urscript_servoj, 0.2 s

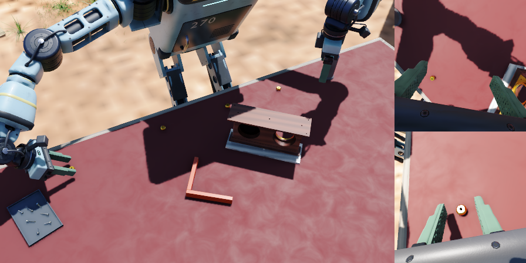R joints 97 80 -94 47 -38 97 -132, 365 -621 787, 0 71 -70, 100 1 0, 44. L joints 125 44 -82 113 96 -98 117, 470 190 942, 1 0 -100, 74 -67 1, 98. Torso joints 350. Base. Camera 1165 -598 1727, -60 30 -74, 44 90 0
servoj([1.6978, 1.4036, -1.6487, 0.8211, -0.6639, 1.6893, -2.3043]) # right
rq_move(152) # right
servoj([2.1757, 0.7726, -1.4368, 1.9686, 1.6741, -1.7167, 2.0374]) # left
rq_move(28) # left
set_torso([0.350])
set_base([0.000, 0.000, 0.0000])

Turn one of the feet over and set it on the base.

servoj([1.6868, 1.4088, -1.6490, 0.8424, -0.6565, 1.6705, -2.3021]) # right
